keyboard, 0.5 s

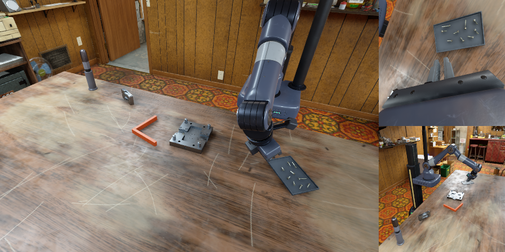R 254 484 499, 41 86 29, 38 13 -92, 12. Base. Camera 1318, 1 60 80, 100 -2 0

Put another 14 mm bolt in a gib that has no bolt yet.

> d60 f28 s37 i2 q9 l15
